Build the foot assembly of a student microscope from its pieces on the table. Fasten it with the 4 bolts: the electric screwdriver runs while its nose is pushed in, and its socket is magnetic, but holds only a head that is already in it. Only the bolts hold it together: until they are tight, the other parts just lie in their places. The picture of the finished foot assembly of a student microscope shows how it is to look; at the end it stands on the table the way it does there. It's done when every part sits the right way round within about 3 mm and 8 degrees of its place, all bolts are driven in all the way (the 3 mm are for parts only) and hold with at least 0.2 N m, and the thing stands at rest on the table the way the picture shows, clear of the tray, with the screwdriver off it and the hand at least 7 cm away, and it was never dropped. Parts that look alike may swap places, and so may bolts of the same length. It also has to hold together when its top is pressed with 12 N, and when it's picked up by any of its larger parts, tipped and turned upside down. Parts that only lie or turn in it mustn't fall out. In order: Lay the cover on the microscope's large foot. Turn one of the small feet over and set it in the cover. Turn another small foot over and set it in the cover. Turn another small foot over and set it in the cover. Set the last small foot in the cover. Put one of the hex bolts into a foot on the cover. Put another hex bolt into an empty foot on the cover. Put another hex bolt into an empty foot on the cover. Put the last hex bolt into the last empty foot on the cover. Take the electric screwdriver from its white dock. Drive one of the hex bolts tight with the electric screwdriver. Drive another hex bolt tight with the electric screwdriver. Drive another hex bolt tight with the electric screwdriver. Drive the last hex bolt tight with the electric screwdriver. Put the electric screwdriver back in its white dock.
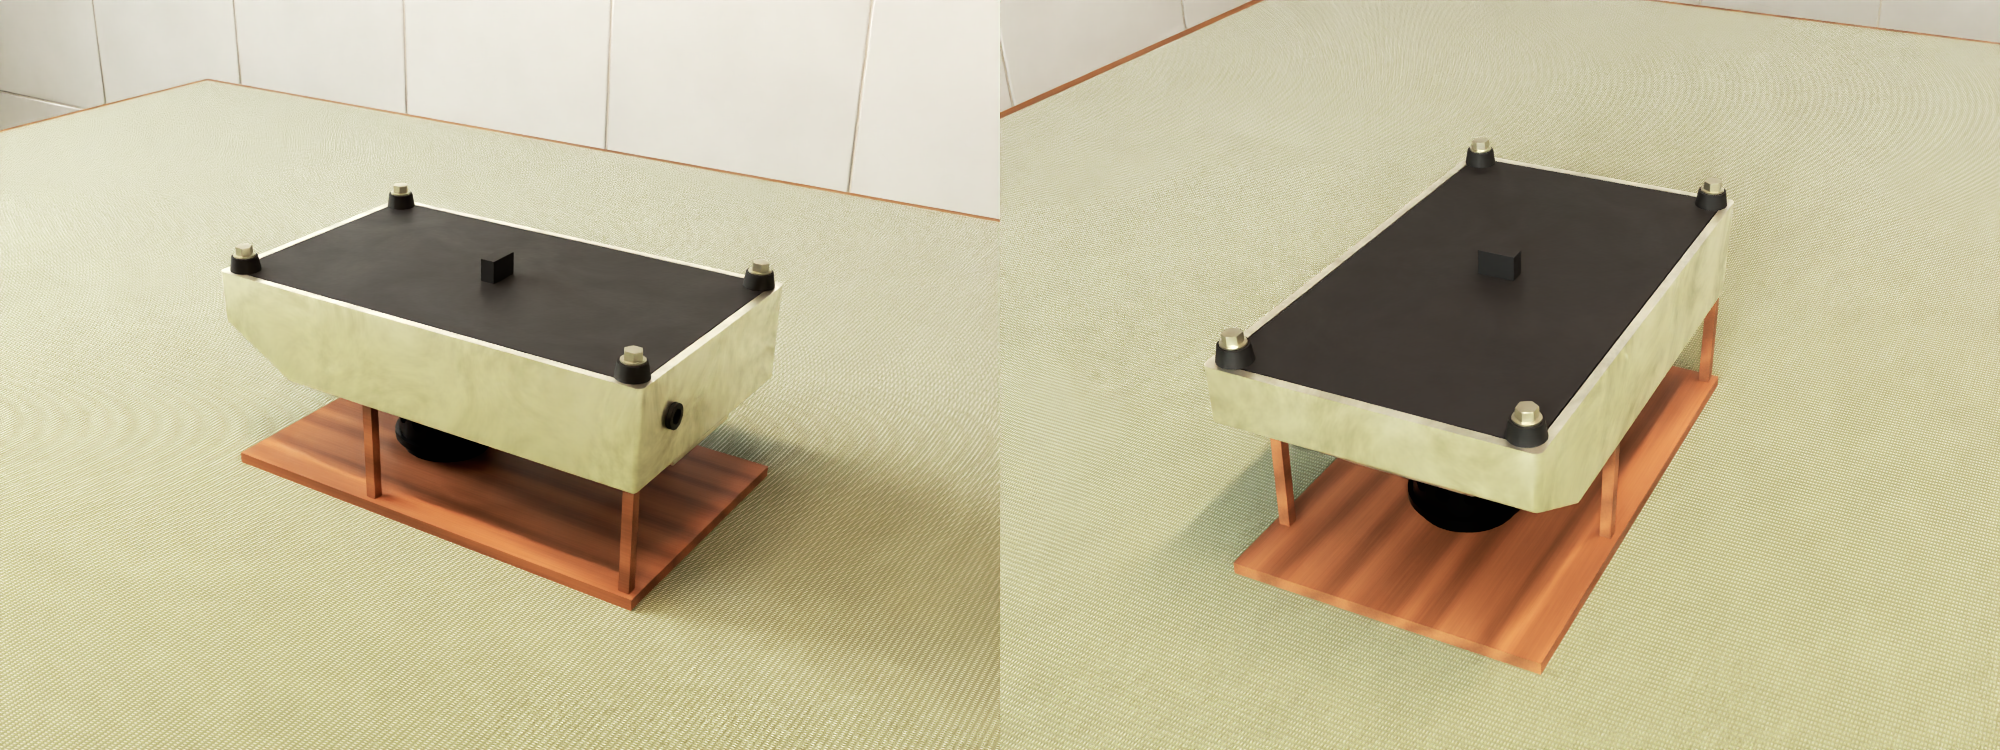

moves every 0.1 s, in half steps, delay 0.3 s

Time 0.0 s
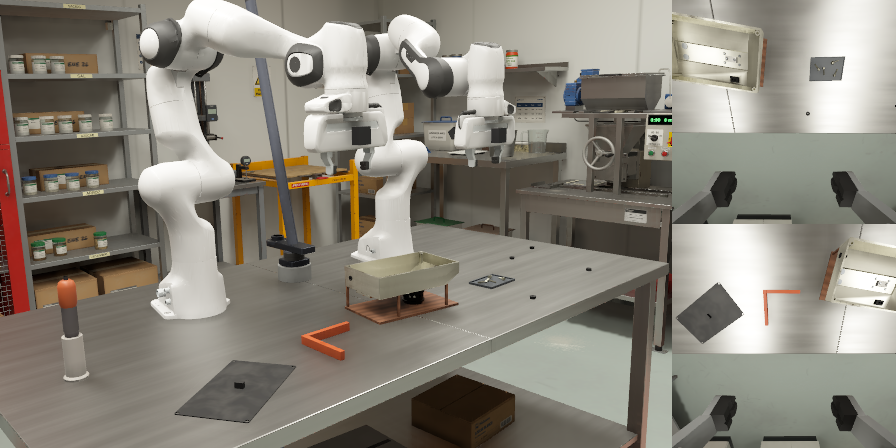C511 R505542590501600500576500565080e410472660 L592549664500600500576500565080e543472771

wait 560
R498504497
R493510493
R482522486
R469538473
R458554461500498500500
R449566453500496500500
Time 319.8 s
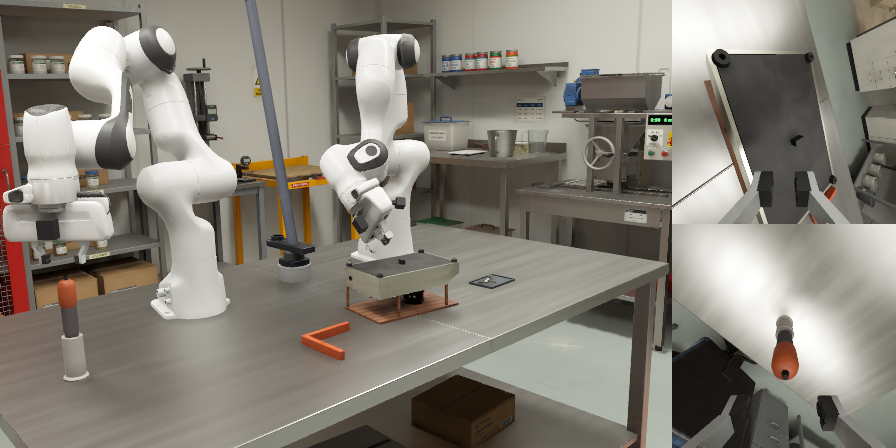C511 R367579558500600500600500493055e378478666 L532597667551574457520441422018e536474761

L536500496486458539500
L534500496488456538500
L534502496491456539500
L534504496492456540500
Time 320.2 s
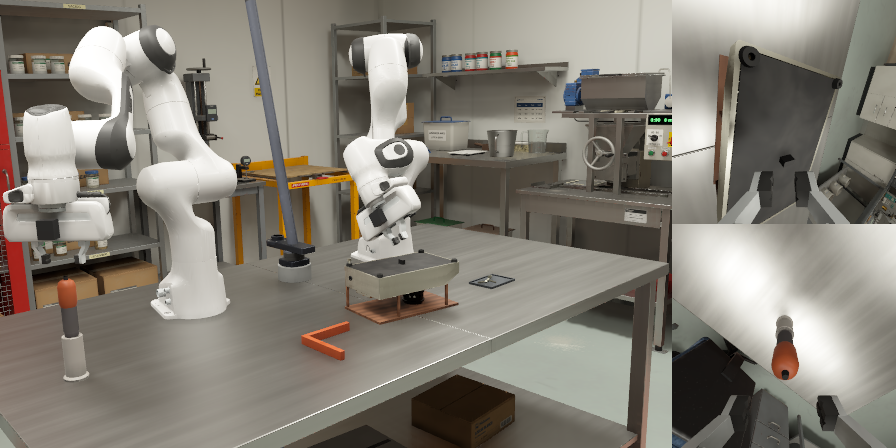C511 R367579558500600500600500493055e378478666 L539598667538583460560445442018e539474762

L535502497494454539500
L533500498494454536500
L535498497496454535500
L536500502497452534500
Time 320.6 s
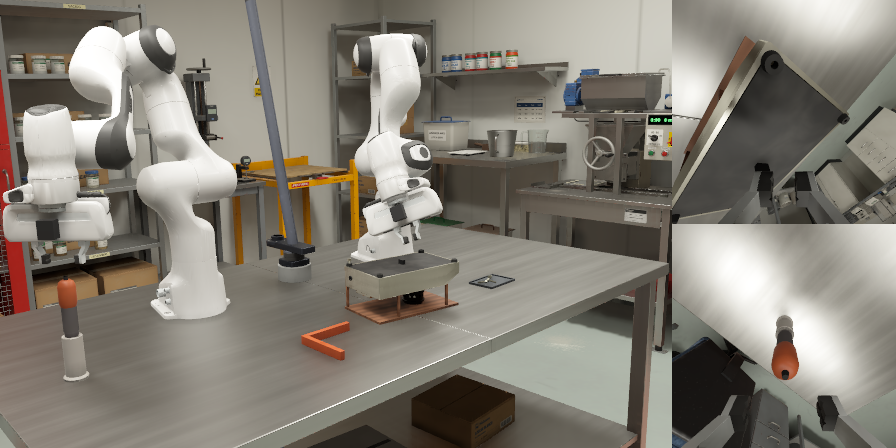C511 R367579558500600500600500493055e378478666 L547598666524590465591466475018e542474761

L537498508499450533500
L539498514499448530500
L543496519500446527500
L545498525501446526500
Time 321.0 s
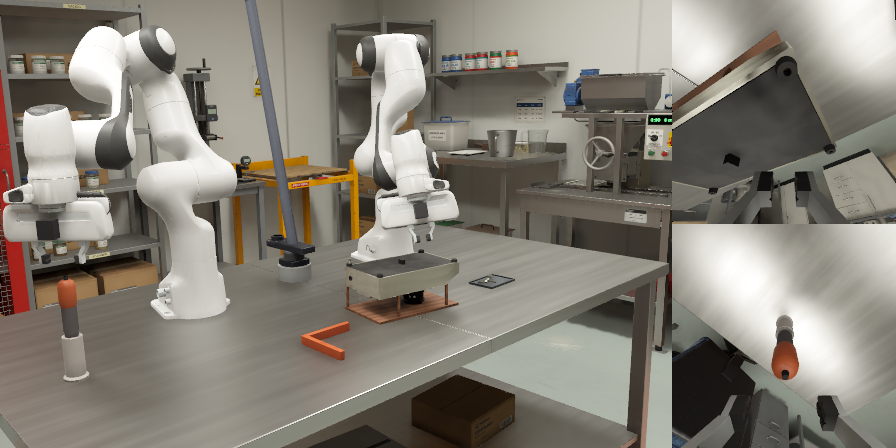C511 R367579558500600500600500493055e378478666 L555598666511594468599492509018e544474761

L547498525503446525500
L546500526503446525500
L543500526505446524500
L541500527505446524500
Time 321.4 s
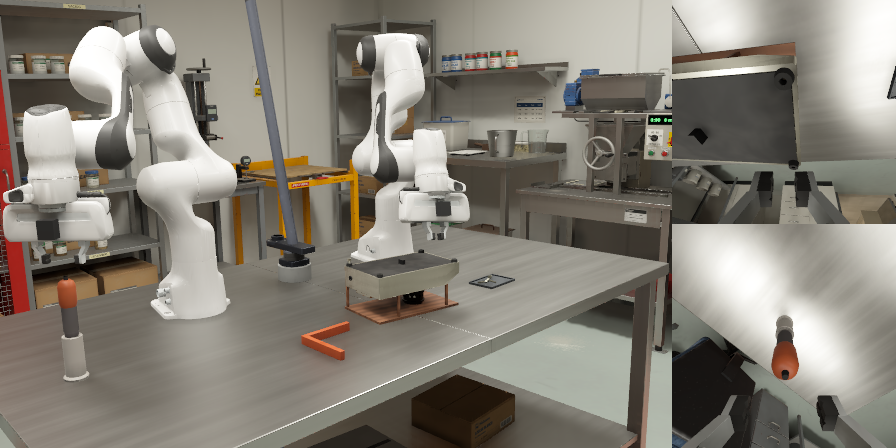C511 R367579558500600500600500493055e378478666 L564598670502595470588513547018e544473763

L545500525505446524500
L546502526507446524500
L546502526509446523500
L545502529509446523500
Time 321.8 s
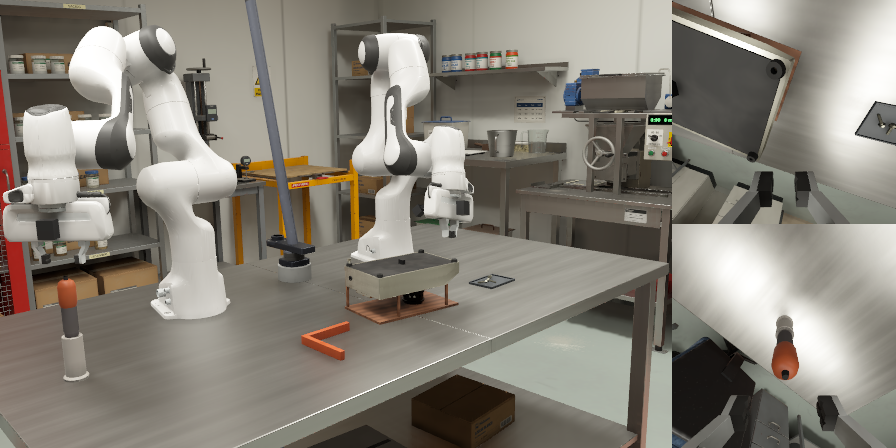C511 R367579558500600500600500493055e378478666 L572598675497596472563524574018e545473766

L545506529509446523500
L545514532508444521500
L542522534508444519500
L538532539509444516500
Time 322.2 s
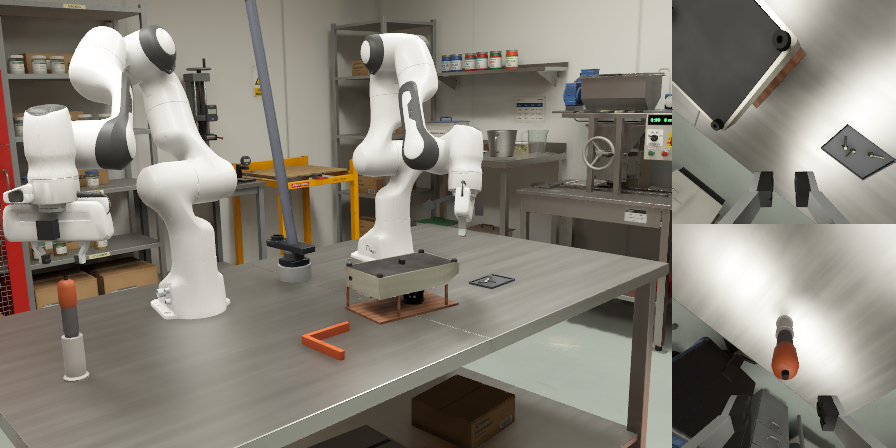C511 R367579558500600500600500493055e378478666 L583598682490596475518527595018e547473768

L539538544509444516500
L538544546509444516500
L539546548508442514500
L538546549509442513500
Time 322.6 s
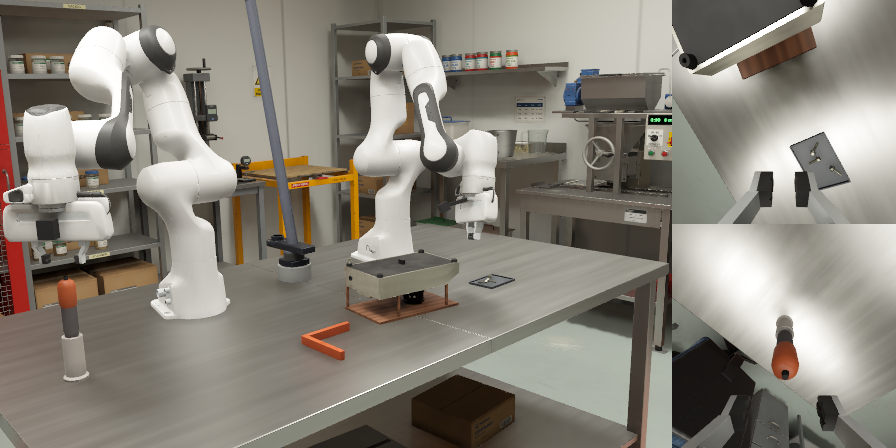C511 R367579558500600500600500493055e378478666 L591604689487596475474521594018e549473766

L537544548509442513500
L534546544508446511500
L530548538507454513500
L524548530504464509500
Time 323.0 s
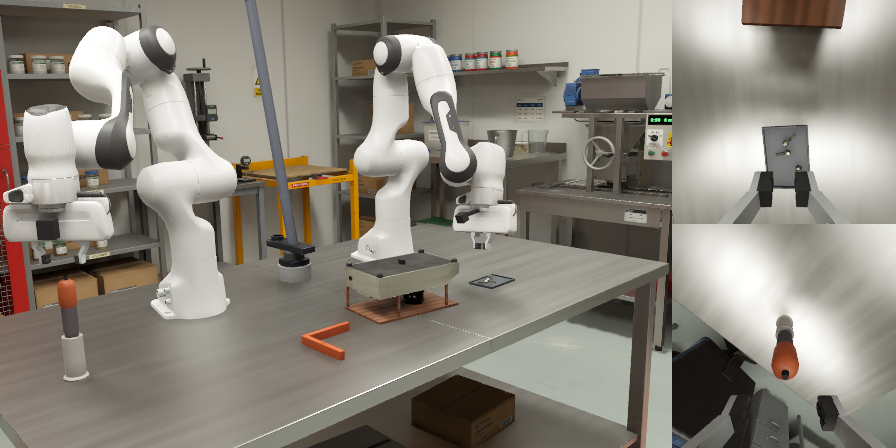C511 R367578558500600500600500493055e378478666 L599613700487596475435510575018e554475760

L517544520503476505500
L511534512504486502500
L503524505
L500512500500500500500
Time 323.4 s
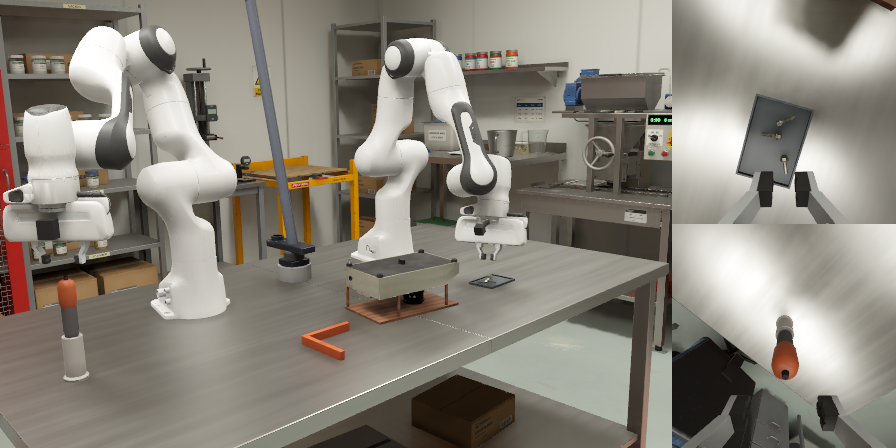C511 R367578558500600500600500493055e378478666 L605623707487596475414502551018e561478751

L498506501
hold
hold
hold
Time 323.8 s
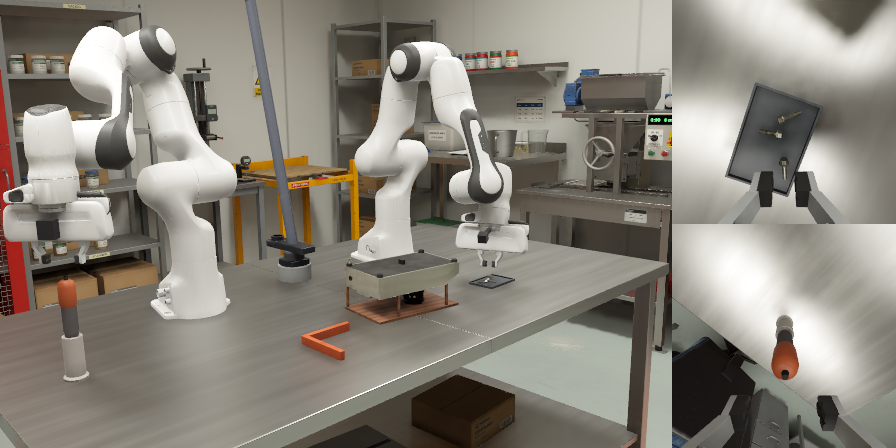C511 R367579558500600500600500493055e378478666 L606627708487596475412500548018e565481746

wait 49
L500506500500498500500
L500514500500496500500
L500520500500494500500
L500522500500494500500
L500522500
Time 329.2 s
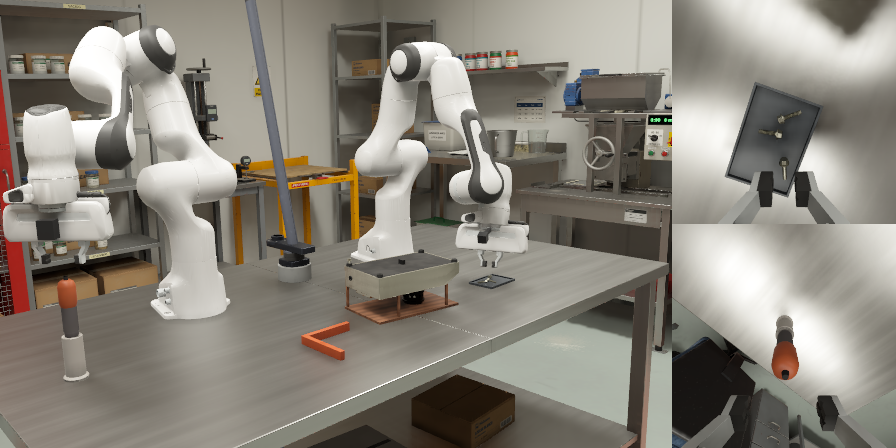C511 R367579558500600500600500493055e378478666 L606628708487596475412501547018e565481745

L498520501500498500500
L500516500
L502512499
L502508499
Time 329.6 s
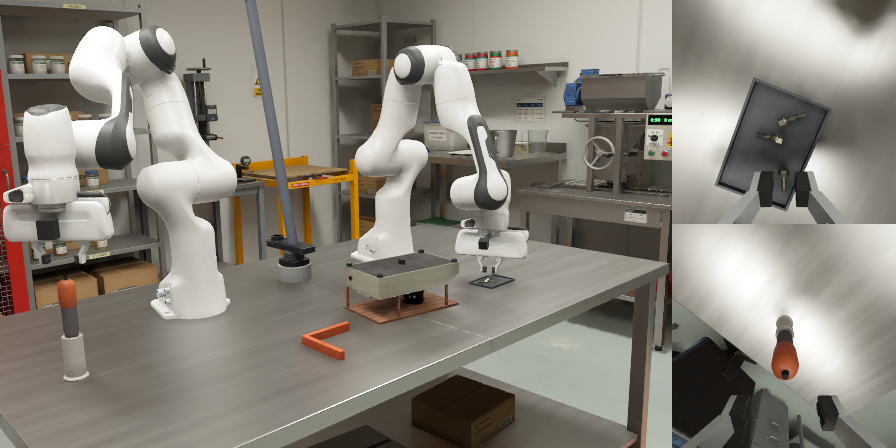C511 R367578558500600500600500493055e378478666 L606632708488596475410501544018e568484741

hold
L498502501
L498502501500500500482
hold
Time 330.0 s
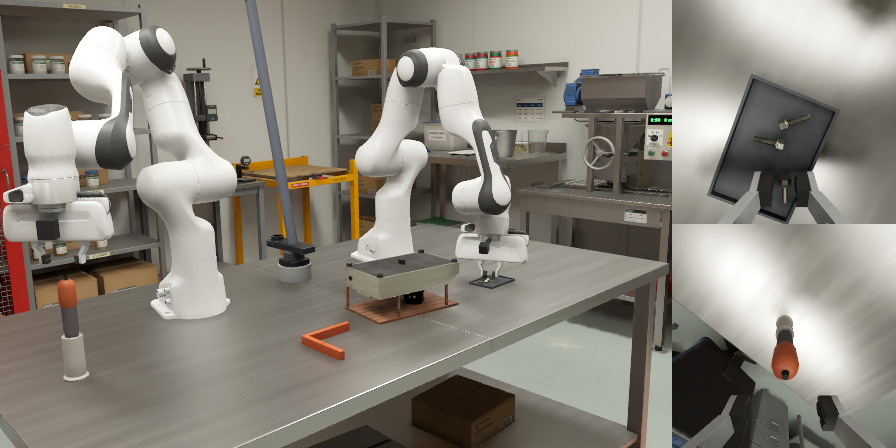C511 R367579558500600500600500493055e378478666 L606635708489596475410501543018e569486739

hold
hold
L503502498
hold
hold
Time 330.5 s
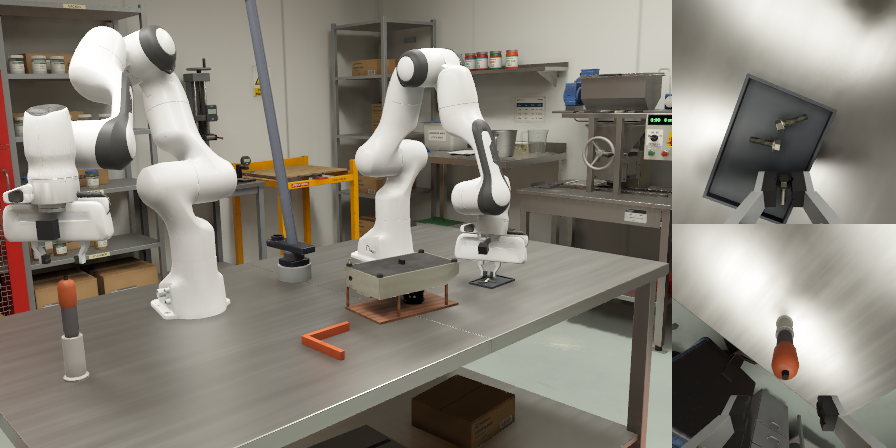C511 R367579558500600500600500493055e378478666 L606635708488596475410500543012e569486739

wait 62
L502500499
L502496499
L502488499
L500476500
L499466498500502503500
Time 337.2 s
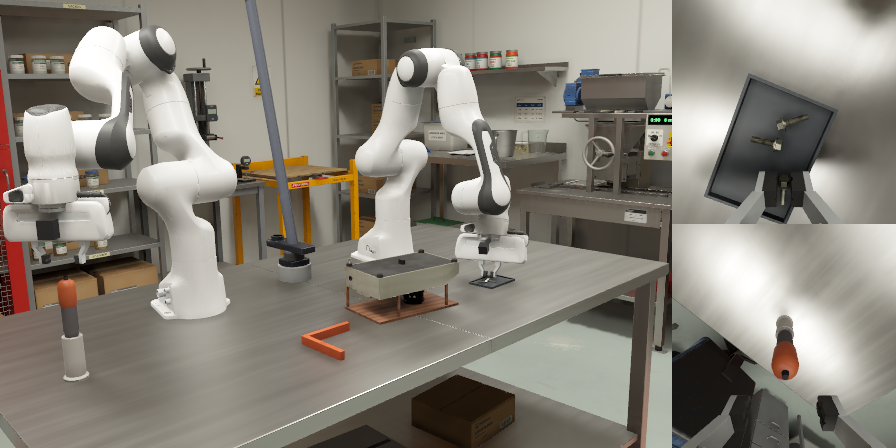C511 R367579558500600500600500493055e378478666 L606635708488596475410500543011e569486739

L496460491496504505500
L488458479494506512500
L476454463485512520500
L468452449478518531500
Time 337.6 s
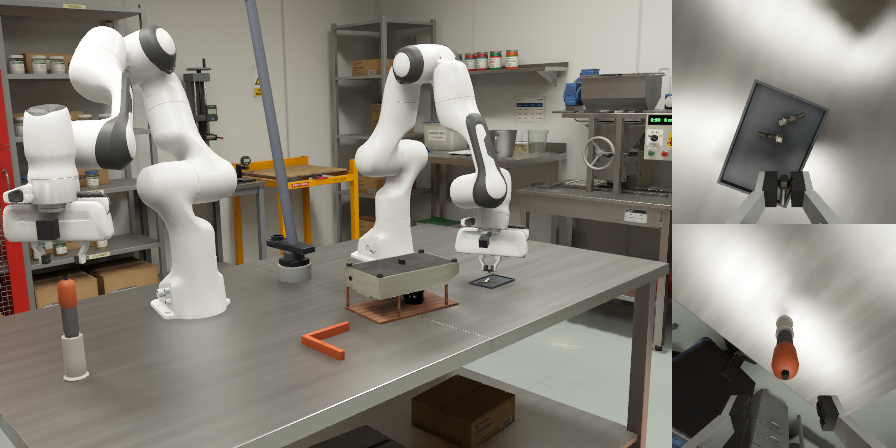C511 R367579558500600500600500493055e378478666 L606630708487596474410500544011e567483743

L459450436471522538500
L450450427465522544500
L448450427461522545500
L449450428460522543500
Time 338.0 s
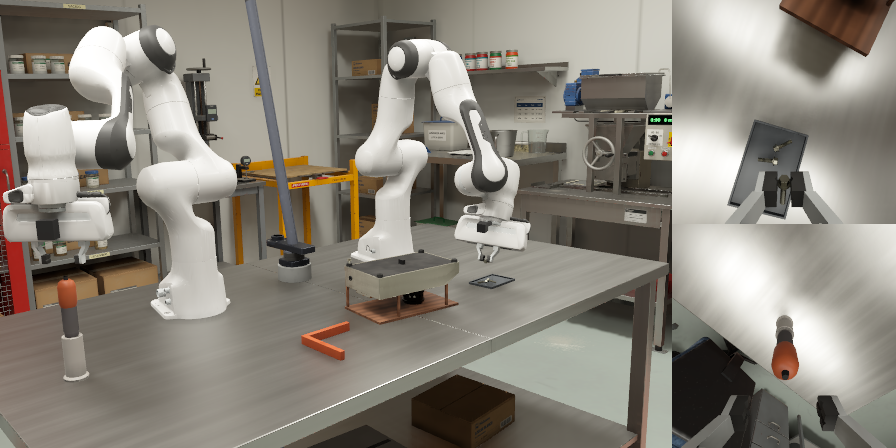C511 R367579558500600500600500493055e378478666 L600620699469588466416491554011e563479751

L452450426457520543500
L452448426455516544500
L453448428455514544500
L454446429454512543500
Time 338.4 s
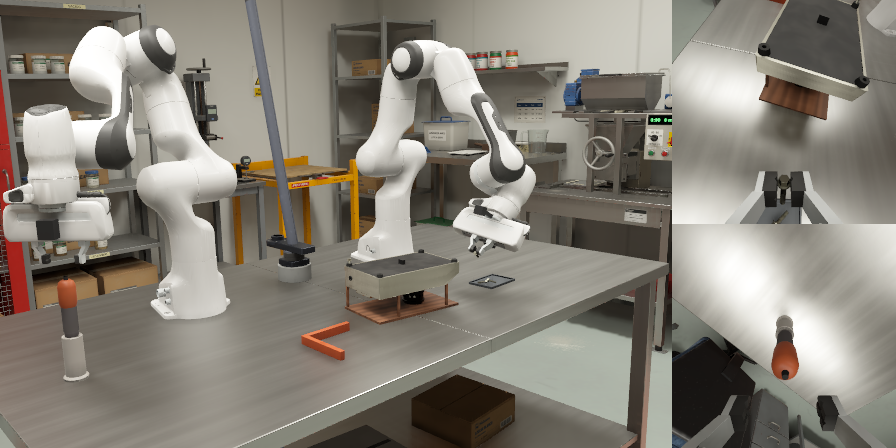C511 R367579558500600500600500493055e378478666 L589610684438563453430484570011e566480751

L456450431454510543500
L458454434455506540500
L464470442460504536500
L473486453467502529500
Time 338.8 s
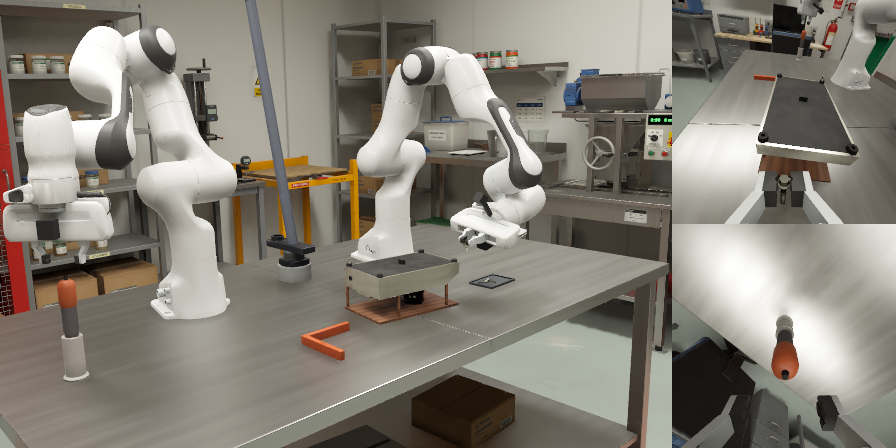C511 R367579558500600500600500493055e378478666 L580599669420526447443490581011e572485744

L482508468478500521500
L492520481487498512500
L496522491
L499516496
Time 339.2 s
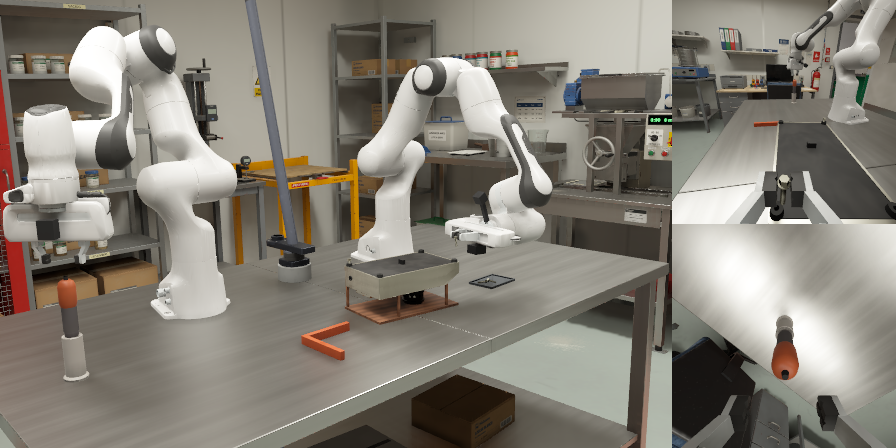C511 R367579558500600500600500493055e378478666 L572593658415493448447500585011e580493736

hold
L500504500
hold
hold
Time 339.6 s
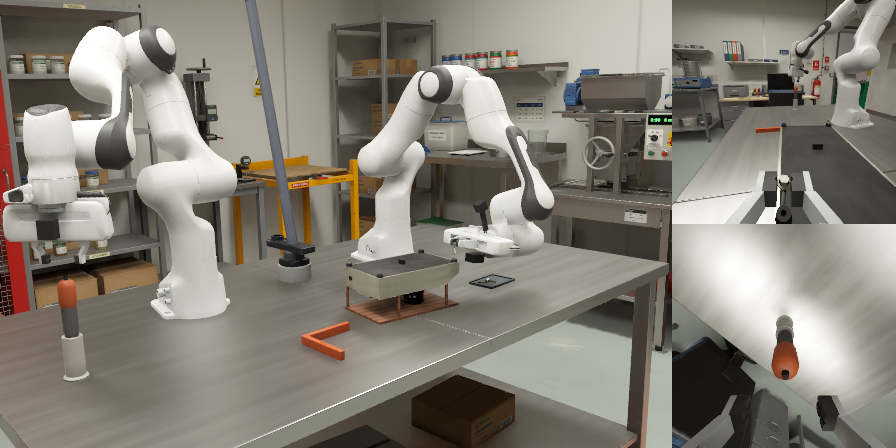C511 R367579558500600500600500493055e378478666 L572597656416488447447501585011e584499732

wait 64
L500502500503500500500
L499506498504500502500
L499508498505500504500
L499510498507500503500
L500510500506500501500
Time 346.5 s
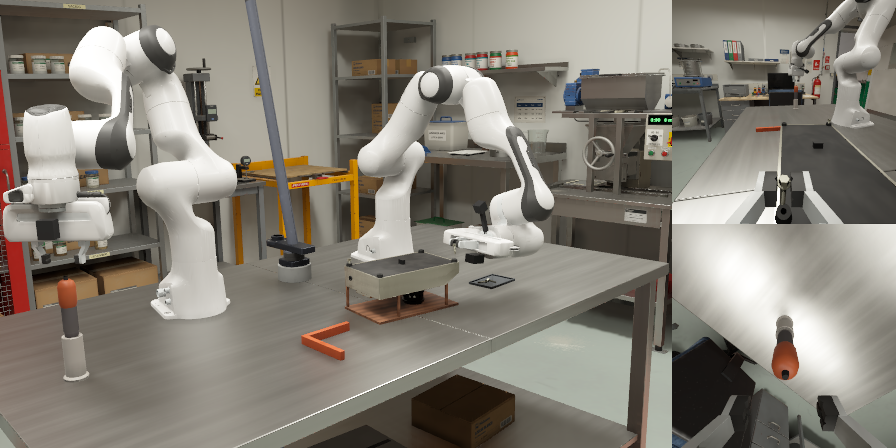C511 R367579558500600500600500493055e378478666 L572597656416489447447500585011e584499732

L500508500504500502500
L500506500
L500504500
hold
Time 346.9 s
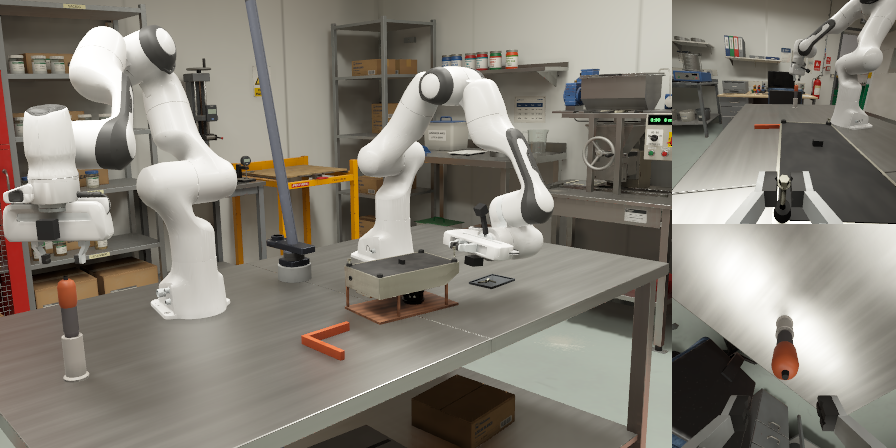C511 R367579558500600500600500493055e378478666 L571599656416489447447496585011e584500731

L500504500
L500504500
L500504500
L500504500
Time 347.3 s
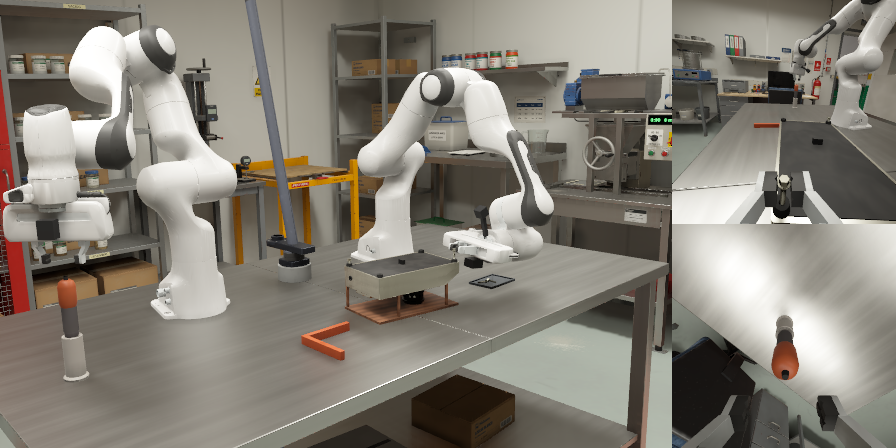C511 R367579558500600500600500493055e378478666 L571600656416489447447495584011e585501730

L500506500
L500506503
L500506503
L500506500
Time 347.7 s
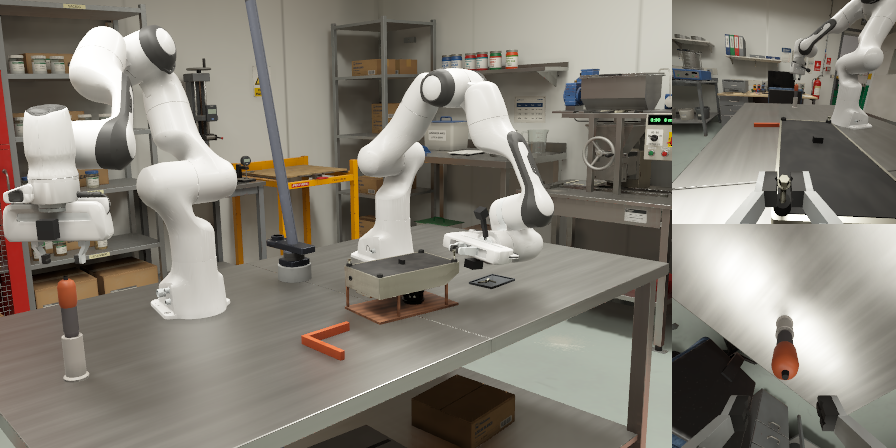C511 R367579558500600500600500493055e378478666 L572601656416489447447495584011e585501730

L500508500
L500508500
L500506500
L500504500
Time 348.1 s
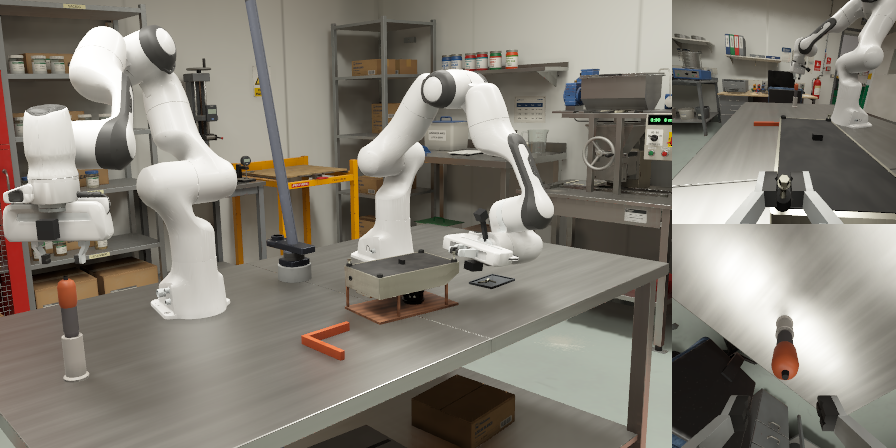C511 R367579558500600500600500493055e378478666 L571602656416489446447495584011e586502729

L500504500
hold
hold
hold
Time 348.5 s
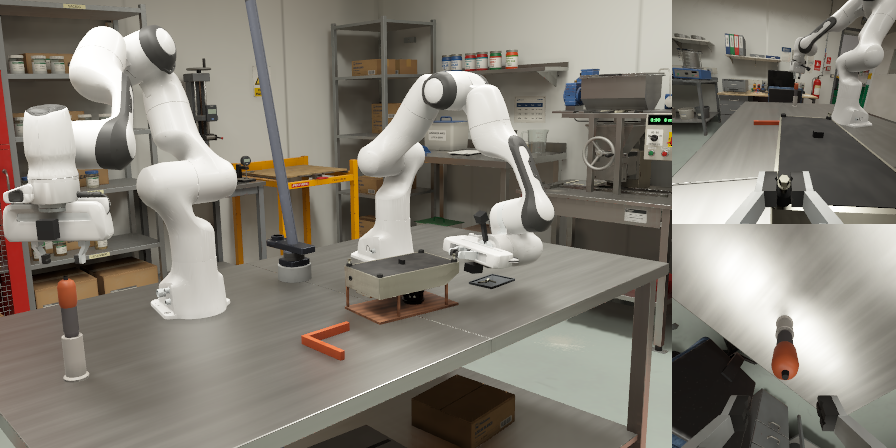C511 R367579558500600500600500493055e378478666 L571604656416489447447495584011e586503729

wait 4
L501502502502500499514
L501502502502500499507
hold
L500500500
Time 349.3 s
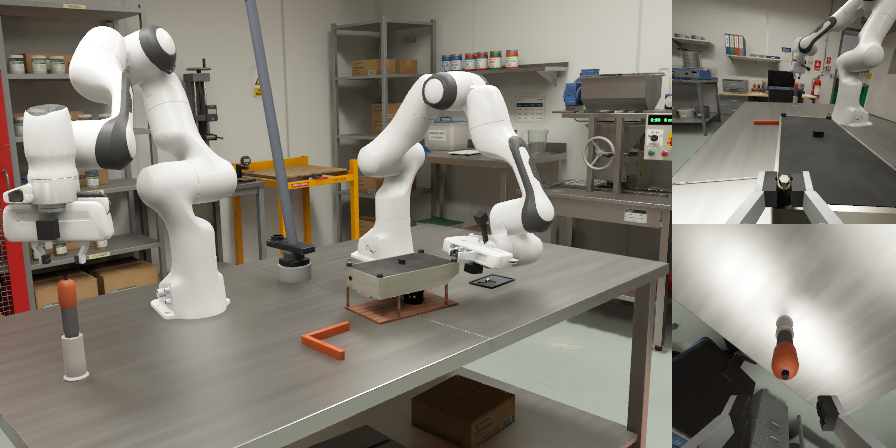C511 R367579558500600500600500493055e378478666 L572604656416489447447495585011e586503729

hold
hold
hold
hold
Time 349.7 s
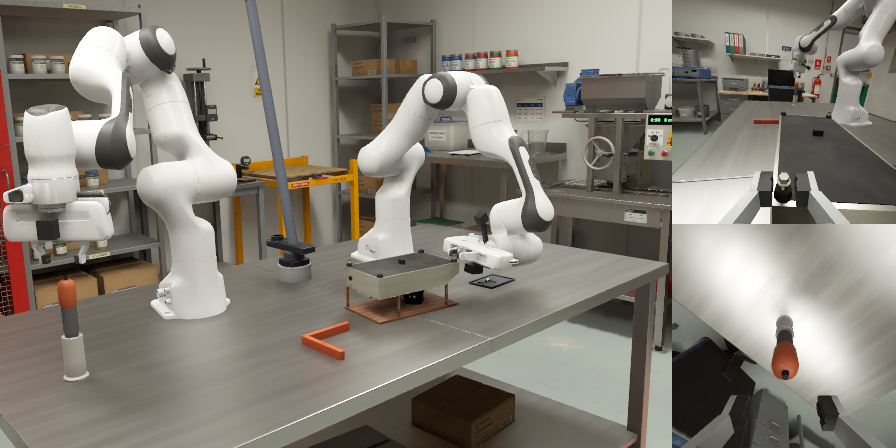C511 R367579558500600500600500493055e378478666 L572604656416490446447494584018e586503729

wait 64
L500496500
L501492502
L501482502
L504474502
L504464502
L506458505
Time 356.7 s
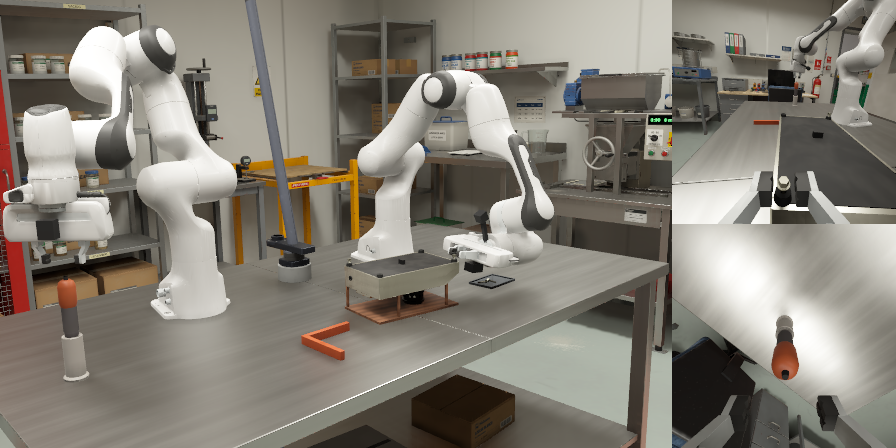C511 R367579558500600500600500493055e378478666 L572603656416490446447494584018e586503729

L510460507498500494500
L518474514497500485500
L525494524497500472500
L530514535498500460503
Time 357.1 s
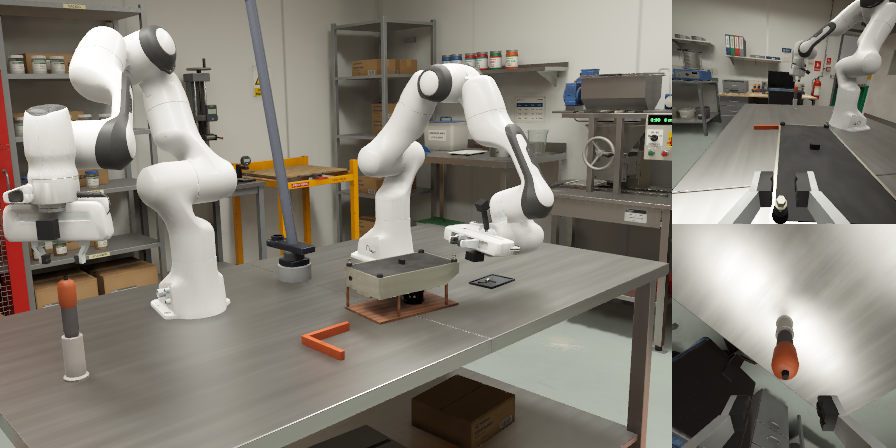C511 R367579558500600500600500493055e378478666 L573595657416490446447495584018e583498733

L534526540496502449500
L533532543495506442497
L532534541497510441500
L531532540499512440496
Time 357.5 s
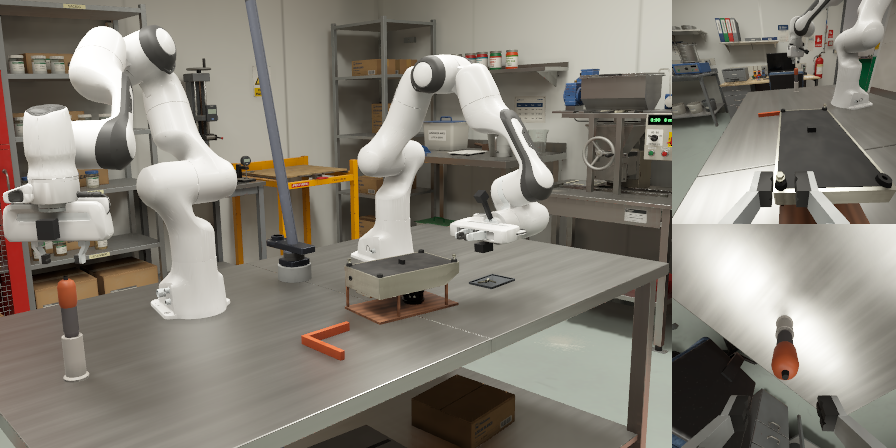C511 R367579558500600500600500493055e378478666 L578595663416508446447509584018e579491738

L530532538500514438500
L528528536500518438500
L528528536501522440500
L530526535503524442500
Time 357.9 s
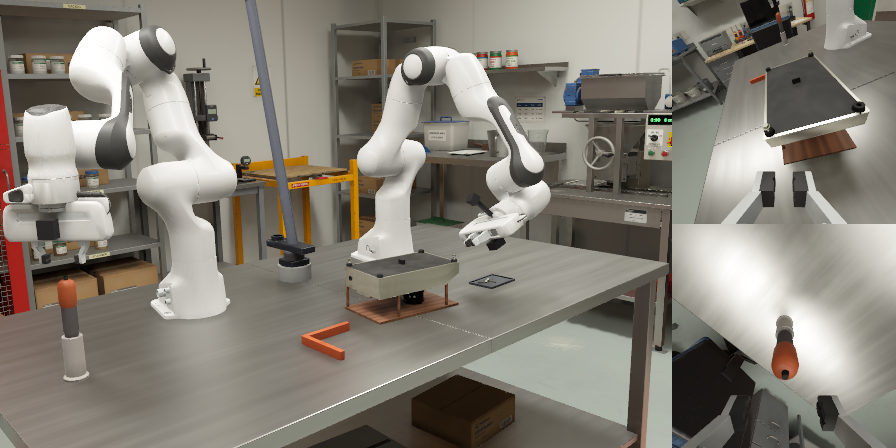C511 R367578558500600500600500493055e378478666 L585602672423542451461531587014e573485744

L531524537505526442503
L530522538508526443497
L530522538510528446500
L532522538512532447494
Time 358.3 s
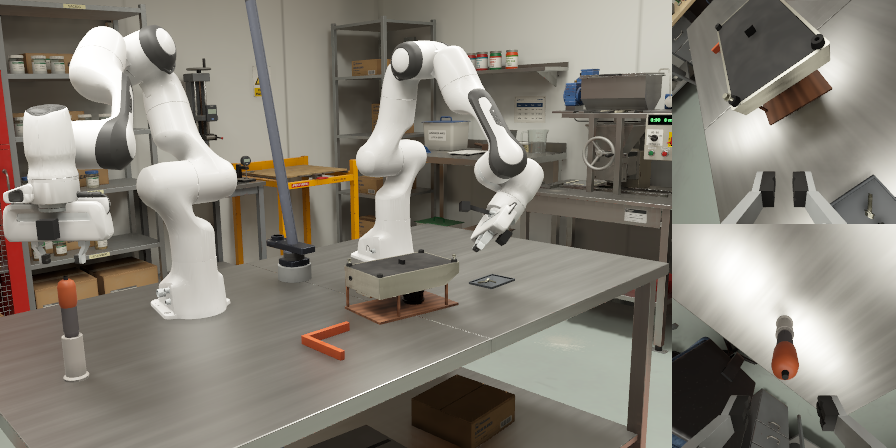C511 R367579558500600500600500493055e378478666 L590607679438568460487541590014e566480749

L535528542514534448500
L536534543517534448500
L536542543519532454500
L536548540518530460500
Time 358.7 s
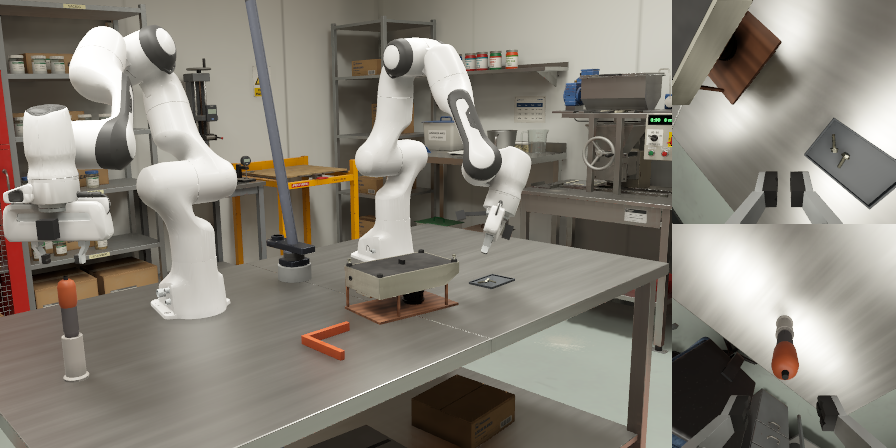C511 R367579558500600500600500493055e378478666 L598612688466592478526531591010e561478752

L528550532515524470500
L516548523510516480500
L508538511506508488500
L503528505
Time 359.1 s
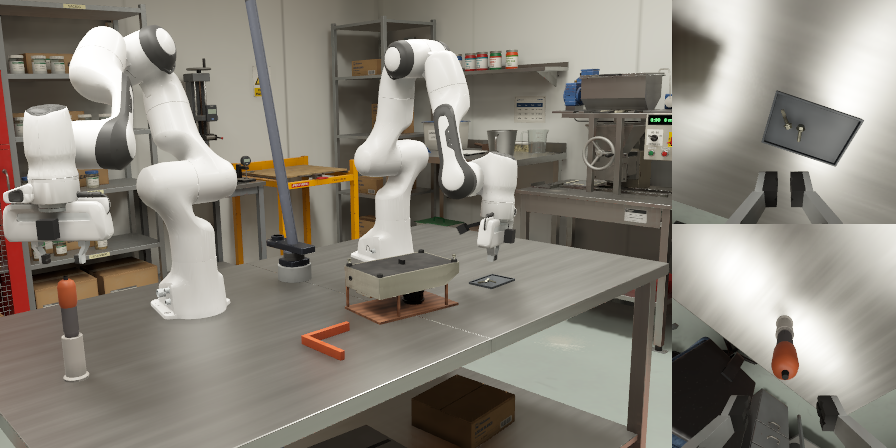C511 R367579558500600500600500493055e378478666 L606621697493600496552507585010e561479749

L503514500
hold
hold
hold
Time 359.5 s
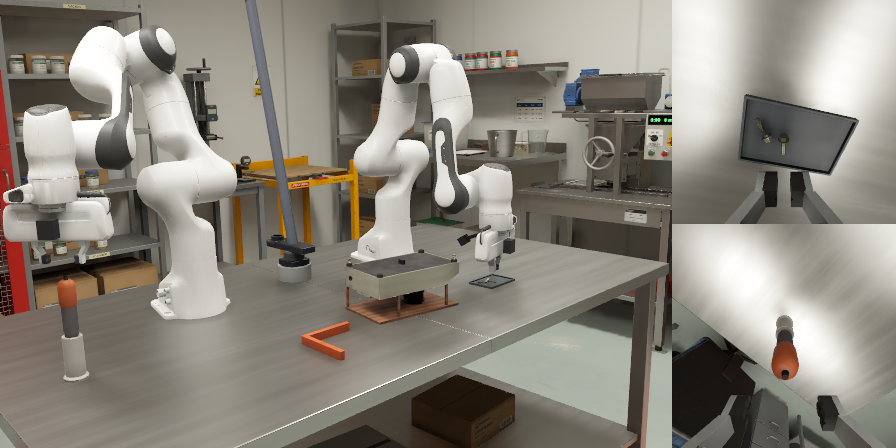C511 R367578558500600500600500493055e378478666 L608628699500600500557500582010e564483742

hold
L500502500
hold
hold
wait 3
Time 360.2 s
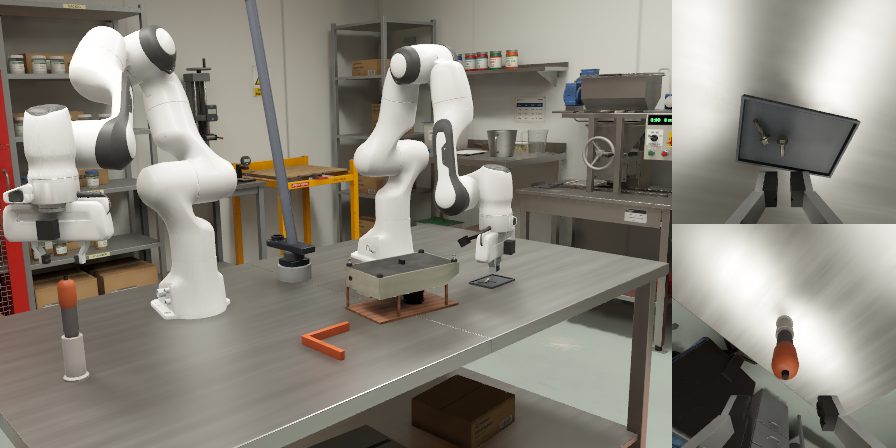C511 R367579558500600500600500493055e378478666 L608629699500600500557500582010e565483741

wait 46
L499506498
L499512498
L497518500
L500520500
L500520500
L500516500
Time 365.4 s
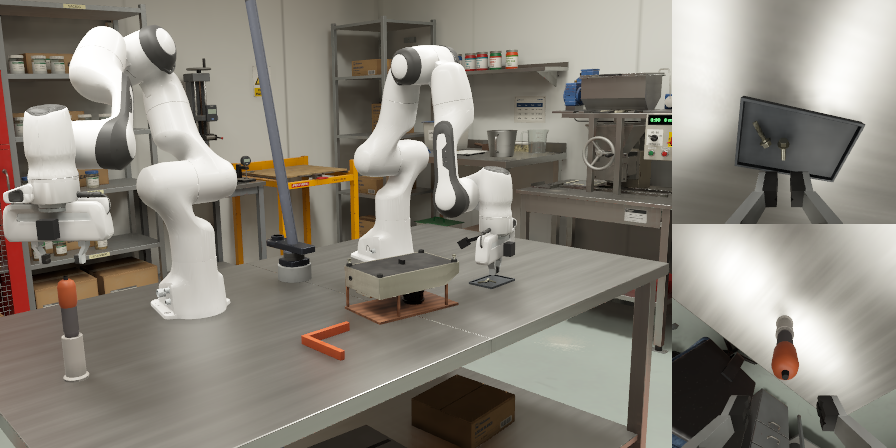C511 R367579558500600500600500493055e378478666 L608630699500600500557500582010e565484740

L500514500
L502512499
L502510499
L500508500
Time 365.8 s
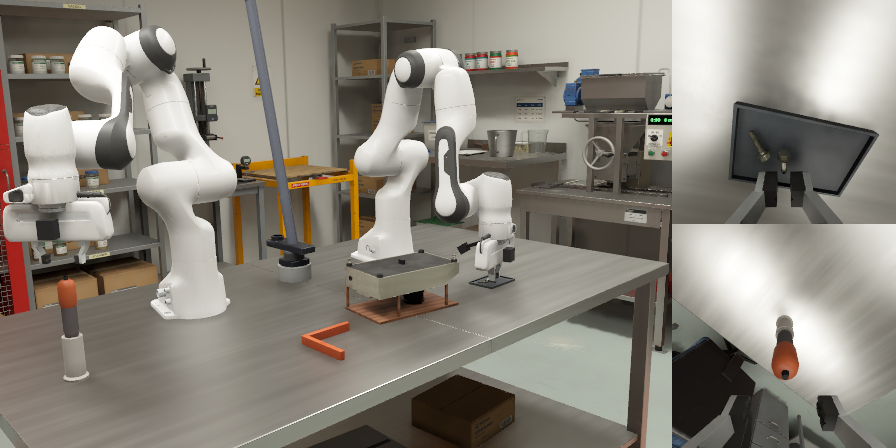C511 R367579558500600500600500493055e378478666 L607634699500600500557500582010e568486737

hold
L500502500
L500502500500500500490
hold
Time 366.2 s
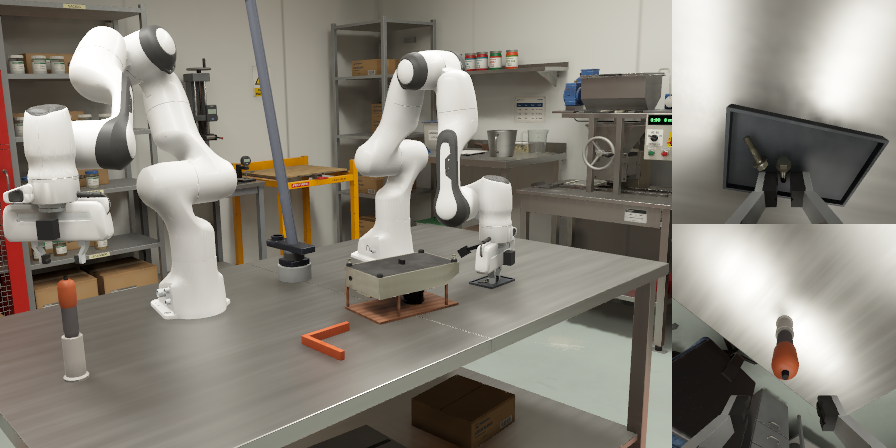C511 R367579558500600500600500493055e378478666 L608636699500600500557500582010e569488736

hold
hold
hold
hold
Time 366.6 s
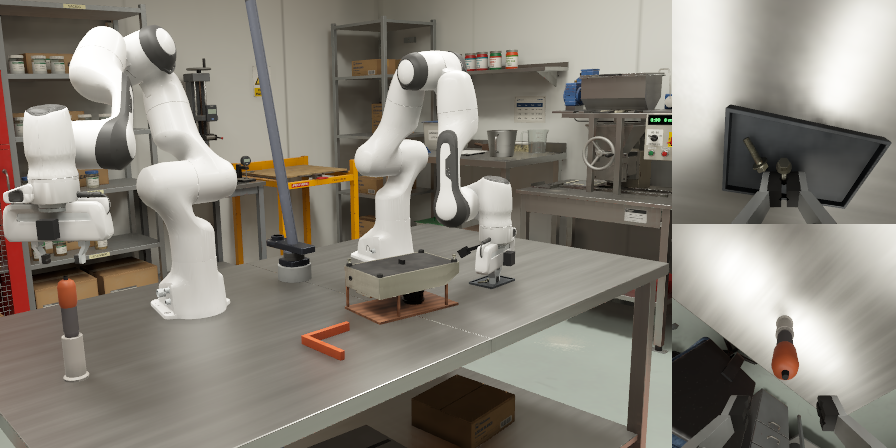C511 R367579558500600500600500493055e378478666 L608636699500600500557500582004e570488735

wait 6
L500498500
L498496501
L498492501
L500486503
L502484506
L502488513
L503494518
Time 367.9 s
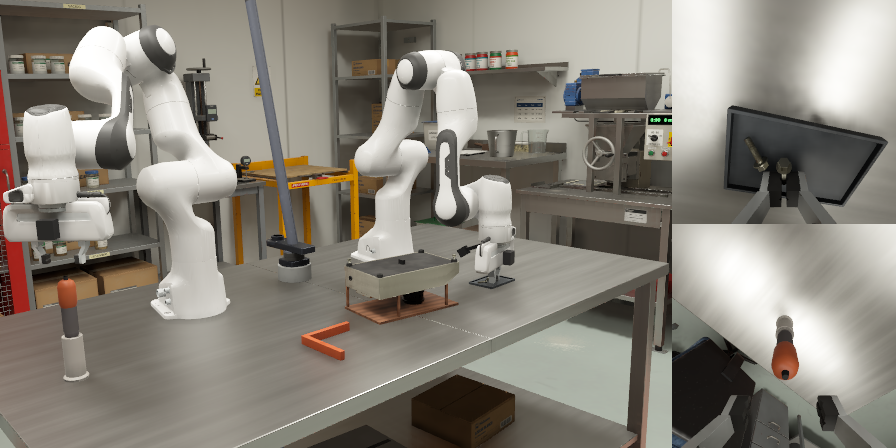C511 R367579558500600500600500493055e378478666 L607636699500600500557500582004e569488736

L502502516
L501508512
L499510506
L501510502
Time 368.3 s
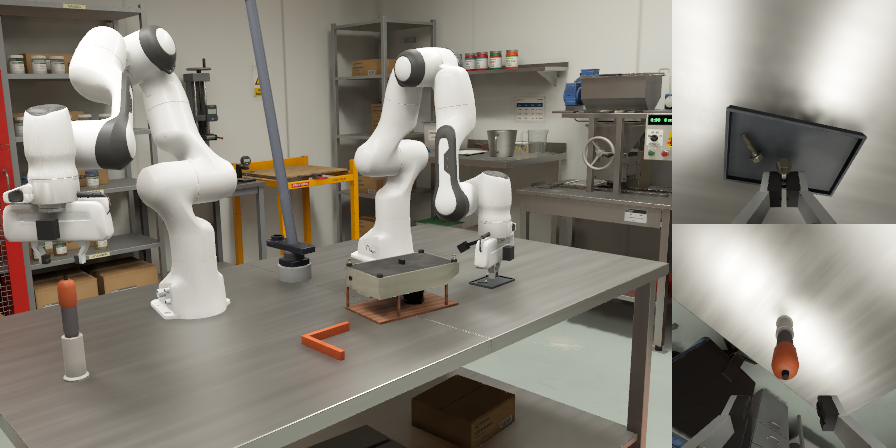C511 R367579558500600500600500493055e378478666 L608633702500600500557500582004e568486739

L500510500
L501508502
L500506500
hold
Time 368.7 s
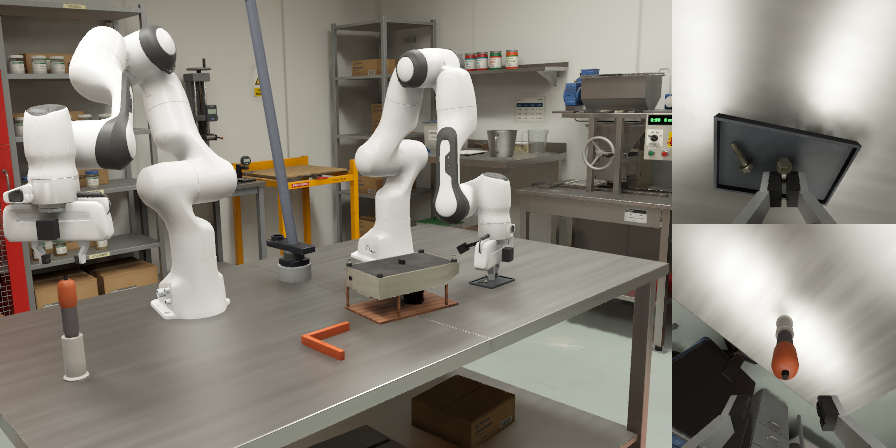C511 R367579558500600500600500493055e378478666 L608635703500600500557500582004e569487738

hold
L500500500500500500514
L500500500500500500506
hold
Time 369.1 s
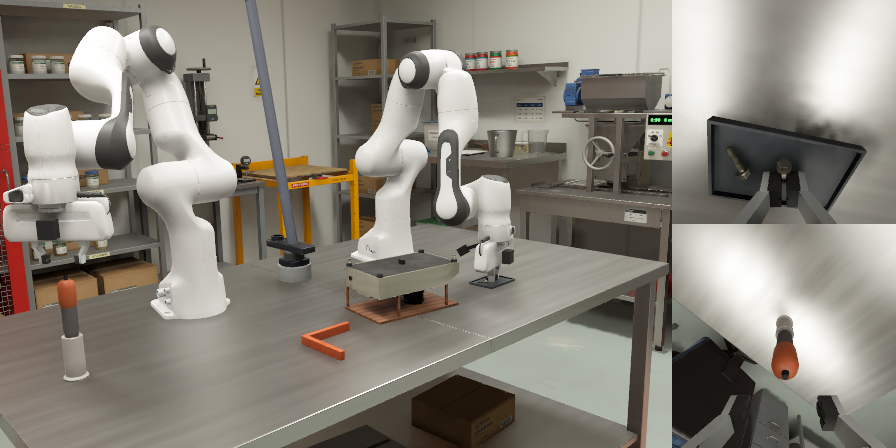C511 R367579558500600500600500493055e378478666 L608636703500600500557500582004e570488737

hold
hold
hold
hold
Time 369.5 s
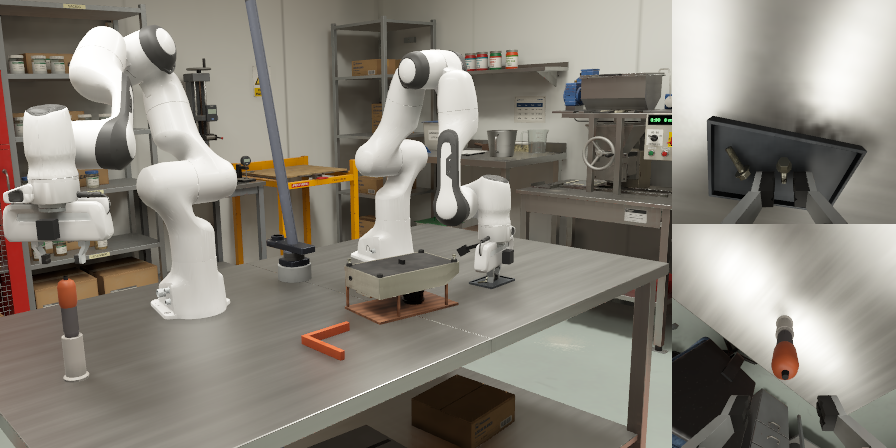C511 R367579558500600500600500493055e378478666 L608636703500600500557500582009e570488737

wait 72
L500498500
L498494501
L498486501
L497480502502500503506e479486512
L493476505507500510500
L487474509513500518505
